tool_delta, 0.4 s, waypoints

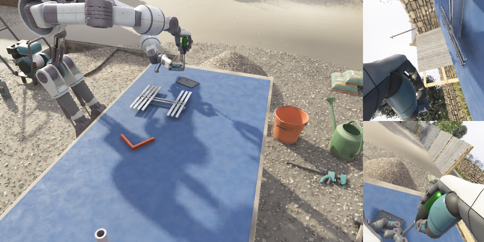R 28 673 1687, 13 98 13, 67 -18 72, 21, tips 21 35 153, 34 77 155, 9 77 154. L 34 805 1689, 98 17 -4, -1 28 96, 0, tips 24 -50 133, 28 -65 135, 9 -54 84. Base. Camera 968, 1 59 81, 100 -2 0

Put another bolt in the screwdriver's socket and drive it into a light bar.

R501500501500494529485t505528491i497480493m499491496 L500500500t500497499i501504498m500500500 B500500500
